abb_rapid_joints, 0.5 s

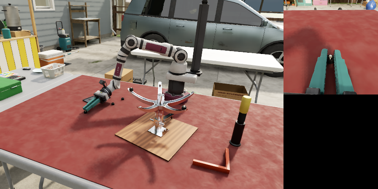R joints 65 70 96 106 74 -8, 389 -414 25, 91 -26 -31, -28 -96 -2, 13. Camera 1217 218 557, -86 -32 -40, -36 93 3
MoveAbsJ [64.6,69.9,96.2,106.0,74.4,-7.7], vmax, fine, tool0;
g_MoveTo 13.1;

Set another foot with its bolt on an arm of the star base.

MoveAbsJ [64.8,62.8,99.4,103.7,67.0,-0.8], vmax, fine, tool0;
g_MoveTo 29.1;
